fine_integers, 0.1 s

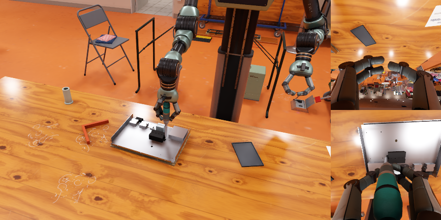R 614 -202 146, 1 -1 -100, -5 -100 1, 18, tips 0 -18 145, 12 20 146, -12 14 145. L 422 301 251, 57 1 -82, 0 100 1, 7, tips 0 12 129, 12 -11 131, -12 -11 131. Base. Camera 1500 81 827, -78 -26 -57, -32 95 2
61372,-20203,14649,31340,-714,220,1829,0,-1818,14472,1152,2013,14602,-1151,1431,14501,42241,30077,25097,51,25358,118,653,0,1240,12923,1152,-1107,13096,-1151,-1137,13053,0,0,0

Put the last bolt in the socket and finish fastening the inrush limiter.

61338,-20434,14335,31339,-718,238,363,0,482,13435,1152,-475,13503,-1152,133,13998,42241,30086,25093,50,25358,117,682,0,1225,12933,1152,-1119,13090,-1151,-1119,13056,6,-3,1
